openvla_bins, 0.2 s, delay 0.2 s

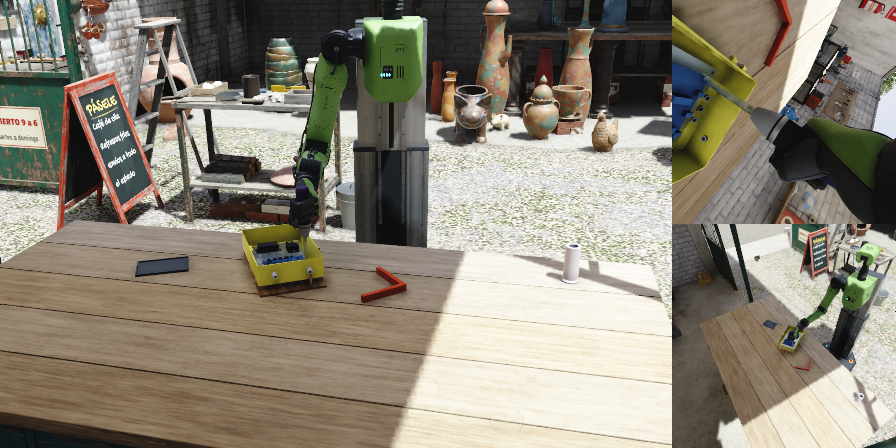R -129 -14 1782, -68 43 -59, 74 37 -57, 0, tips 37 65 102, 20 36 71, 6 34 71, -9 30 66. Base. Camera 1590, -3 -93 -37

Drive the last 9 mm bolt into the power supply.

128 129 128 128 128 128 0 128 128 128 128 128 128 128 128 128 128 128 128 128 128 128
